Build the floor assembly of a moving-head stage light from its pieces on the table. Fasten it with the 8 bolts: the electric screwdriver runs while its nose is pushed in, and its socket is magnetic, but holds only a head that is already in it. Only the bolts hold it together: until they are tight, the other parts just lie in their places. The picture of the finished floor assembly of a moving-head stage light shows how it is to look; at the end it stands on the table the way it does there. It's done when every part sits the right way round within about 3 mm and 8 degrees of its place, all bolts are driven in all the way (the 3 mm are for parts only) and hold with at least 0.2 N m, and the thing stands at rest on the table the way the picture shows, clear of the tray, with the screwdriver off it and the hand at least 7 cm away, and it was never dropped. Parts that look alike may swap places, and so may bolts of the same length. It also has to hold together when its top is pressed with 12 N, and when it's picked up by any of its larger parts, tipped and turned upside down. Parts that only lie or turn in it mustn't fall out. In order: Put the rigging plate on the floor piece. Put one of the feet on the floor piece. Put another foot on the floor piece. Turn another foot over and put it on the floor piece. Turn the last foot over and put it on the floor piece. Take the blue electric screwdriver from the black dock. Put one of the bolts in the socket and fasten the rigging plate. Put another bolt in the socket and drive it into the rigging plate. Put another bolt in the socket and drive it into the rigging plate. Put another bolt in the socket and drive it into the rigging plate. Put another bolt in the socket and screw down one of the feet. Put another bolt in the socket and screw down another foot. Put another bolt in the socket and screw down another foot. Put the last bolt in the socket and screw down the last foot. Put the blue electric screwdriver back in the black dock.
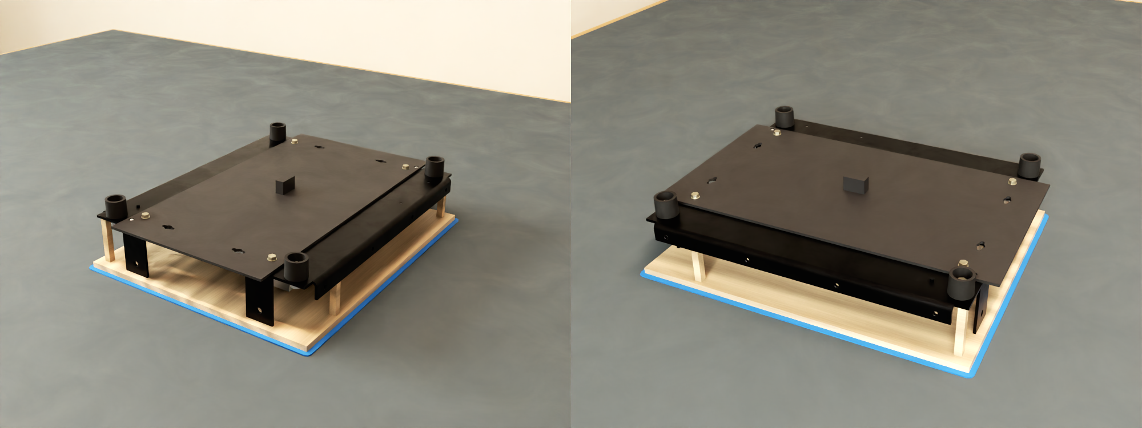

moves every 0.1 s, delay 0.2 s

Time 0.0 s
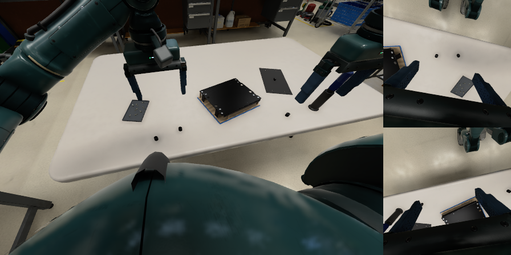C554 R579559312500600500403500477110e620495249 L479566323500600500403500477110e418542293 E487553

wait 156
E493496
E472484
E445468
E427458
E431460
hold
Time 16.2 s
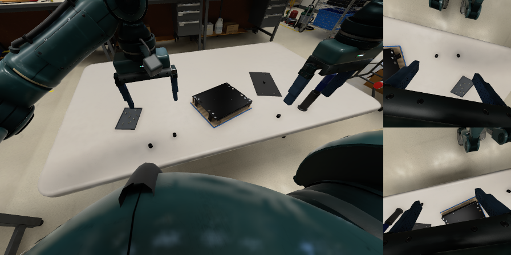C551 R571560318500600500405500468110e617496260 L470567320500600500405500468110e412544284 E482550

hold
hold
hold
hold
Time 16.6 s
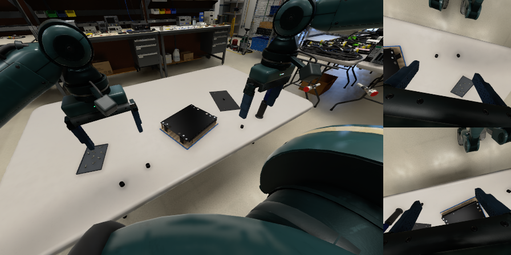C543 R548563331500600499415500447110e606499285 L450570309500600500415500447110e401547261 E469542

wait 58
E506500
E525500
E556500
E590500
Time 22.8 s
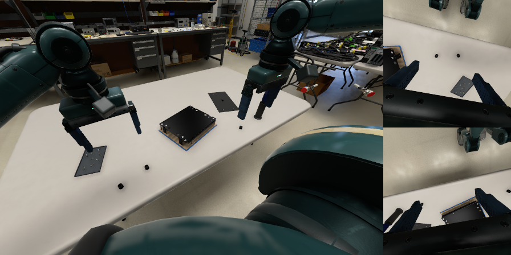C543 R549563331500600499415500447110e607499284 L450570309500600500415500448110e401547261 E469542

E619500
E638500
E646500
E641500
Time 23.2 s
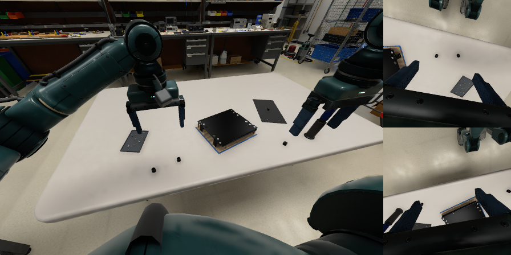C543 R584563305500600500401500483110e621499240 L485570322500600500401500483110e422547296 E491542

E622500
E591500
E555500
hold
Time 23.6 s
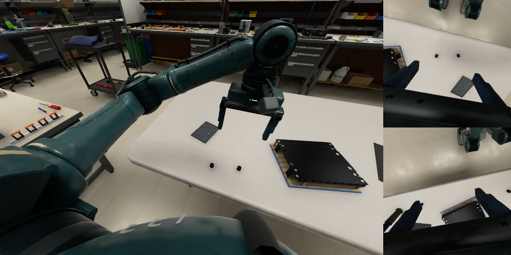C543 R614563246499600500408500540110e609499172 L541570315500600500409500540110e473547328 E524542

hold
hold
hold
hold
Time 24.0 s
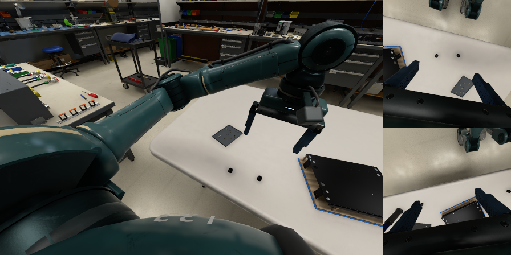C543 R616563230499600500415500552110e600499157 L553570309500600500415500552110e488547331 E532542

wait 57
E494500
E473502
E441505
E411508
E396510
E402509
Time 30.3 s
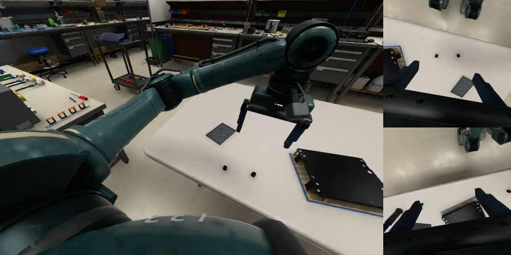C544 R615563241499600500410500544110e606499167 L545570313501600500410500544110e478547329 E527542

E429507
hold
hold
hold
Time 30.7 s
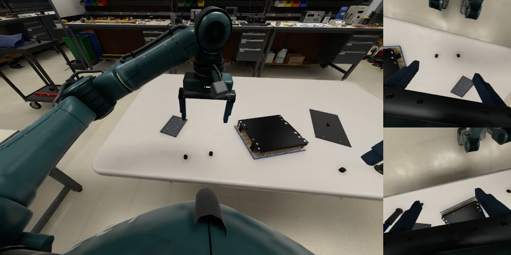C546 R600562285500600500400500505110e621498214 L506569324500600500400500505110e439546312 E503545

hold
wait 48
L501500501
L502500503502500499500
L504501506504501497500
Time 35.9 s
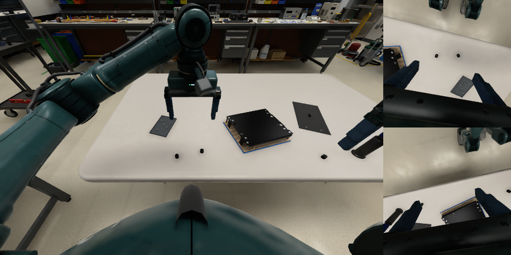C546 R596562291500600500400500499110e621498221 L501569324500600500400500499110e434546308 E500545

L506501510506502496500
L508501514508503495500
L510500518511503494500e494497499
Re500500500 L512498522513504492500
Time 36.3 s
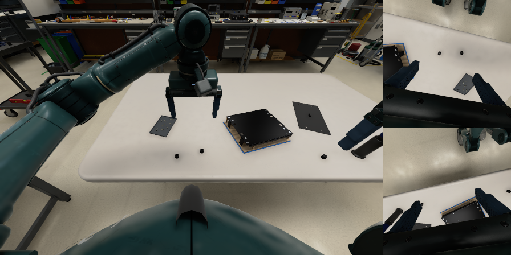C546 R596562291500600500400500499110e622498221 L502569327504600505400504501110e434546308 E500545

L513496525515506492500e492497499
L514494527518507492500
L515488530521509491500e490495499
Re500502500 L516485531524511491500
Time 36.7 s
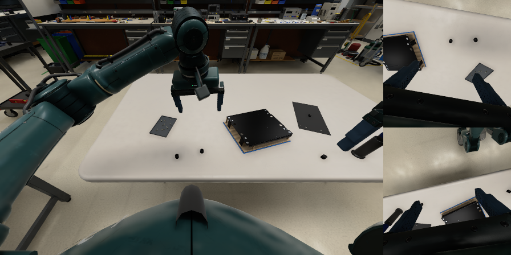C546 R596562291500600500400500499110e622498221 L507569336515596523401513509110e432546308 E500545

L517478532527512492500
L517473530529514493500
L518470528532517495500e488499497
L518463523535519496500
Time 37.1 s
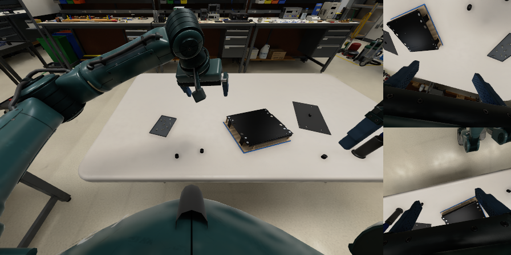C546 R596562291500600500400500499110e622498221 L514562349532580550406518529110e427543307 E500545

L519458515537520498500e487496497
L519456507540521500500
L520454497542522503500e486496496
L520456485543523505500
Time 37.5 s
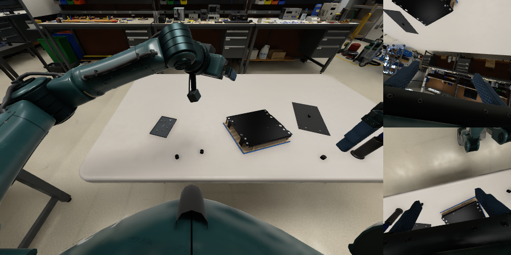C546 R596562291500600500400500499110e622498221 L522547358552547571419500559110e422543306 E500545

L519460473544524507500e485496495
L518466463546525509500
L513472457548524511500
L507479456550523513500
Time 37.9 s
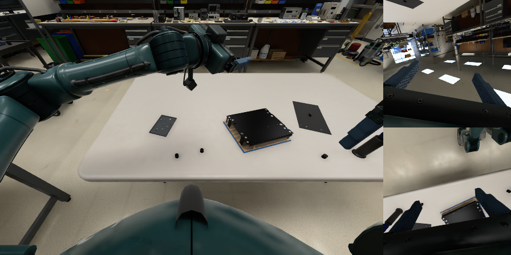C546 R596561291500600500400500499110e621498221 L531527352575507566444453568110e417540304 E500545

L500486458550521515500
L495495459551520517500
L490507460551519518500
L486520463549519519500
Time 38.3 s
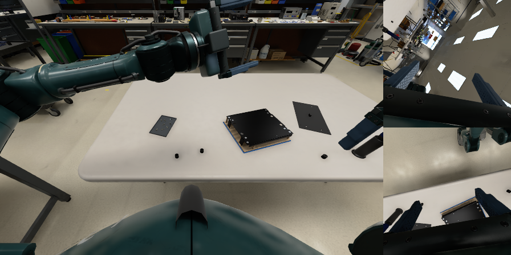C546 R596561291500600500400500499110e621498221 L534518333593486534476407528110e409537301 E500545

L480530466547520521500e482489488
L475538472545520523500
L469545479542520524500
L463548486539520524500
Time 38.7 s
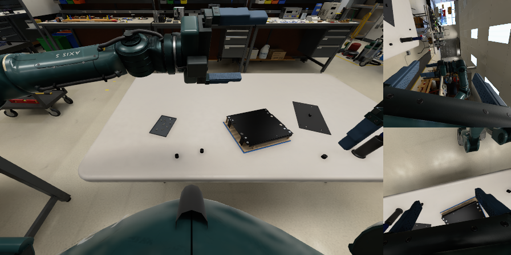C546 R596562291500600500400500499110e622498221 L528527317600503500503409459110e401532296 E500545

L456549492536520525500
L451547497532519526500
L447543502528519527500e488494487
L445539506524518527500
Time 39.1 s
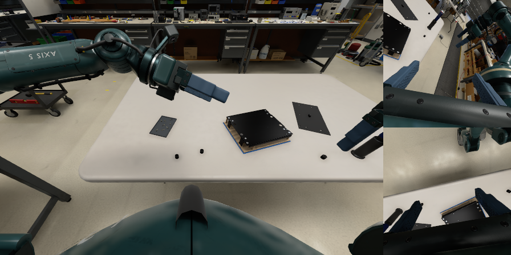C546 R596562291500600500400500499110e622498221 L512548311589543485509451413110e394528290 E500545

L442534509521516526500
L442527509517515525500
L443522509514514524500
L445517509511512523500
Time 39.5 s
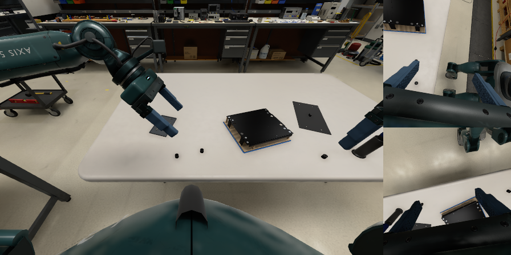C546 R596561291500600500400500499110e621498221 L488564313561578488495488401110e389525284 E500545

L449512508509510521500
L453508507507508520500
L459505506505507517500
L463503505504506515500
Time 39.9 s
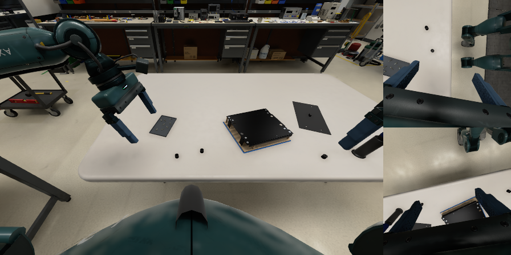C546 R596561291500600500400500499110e621498221 L464572317530595495478502402110e385524279 E500545

L470501503503505513500
L477499502502503510500
L482499502501502507500
L488500501500501505500
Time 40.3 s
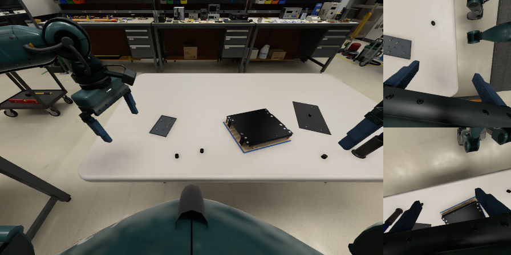C546 R596561291500600500400500499110e622498221 L448573318508600499469502405110e383523276 E500545

L495500500
hold
hold
hold
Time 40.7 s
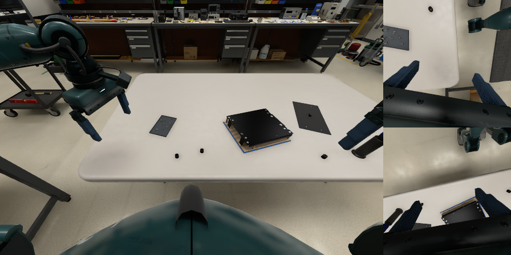C546 R596561291500600500400500499110e622498221 L442573319500600500467500406110e382523275 E500545

hold
L500500500
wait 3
R500501502501499500500
R501502506503497500500
R502504510506495501500
R503505514508493501500e506508498
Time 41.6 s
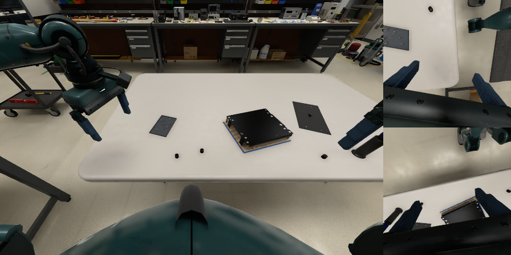C546 R596562292500600501400500498110e622498221 L442573319500600500467500406110e382523275 E500545

R503507519511490501500
R502507525514488501500
R501507529517486500500e509517499
R500506534519483499500
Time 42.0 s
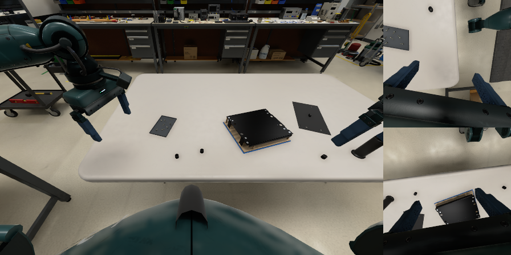C546 R597565299497599514401499486110e624503221 L442573319500600500467500406110e382523275 E500545

R497504537521481498500
R494501541524478496500
R489496543528476494500e511529505
R484491545531475493500
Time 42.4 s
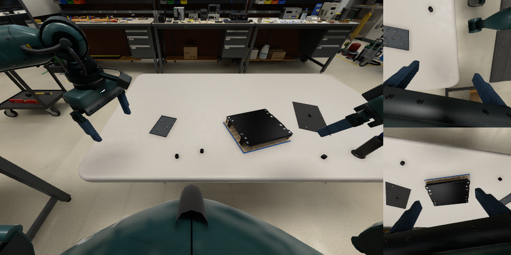C546 R597567313491591541408508461110e629511222 L442573319500600500467500406110e382523275 E500545

R478484545533474491500e510532510
R472476544536473489500e509534514
R467468541539474487500e507532516
R463460535542475485500
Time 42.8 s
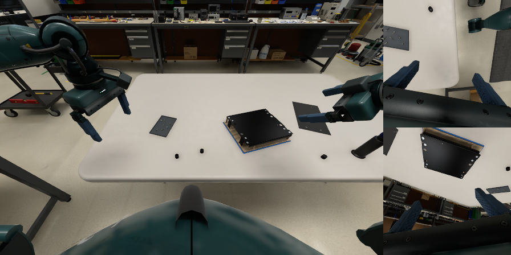C546 R589562332479566572430541441110e633524225 L442573319500600500467500406110e382523275 E500545

R460455525542477485500
R458450516543478485500
R456449506543479485500
R455452496542479485500e499516521
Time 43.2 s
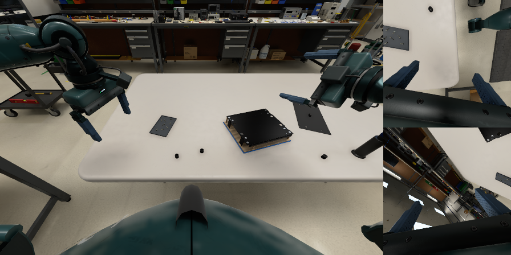C546 R573545346458523588463584461110e636536233 L442573319500600500467500406110e382523275 E500545

R453457486541479484500 Le499503501
R452464477540479484500
R446471467542476481500
R448483461539475479500
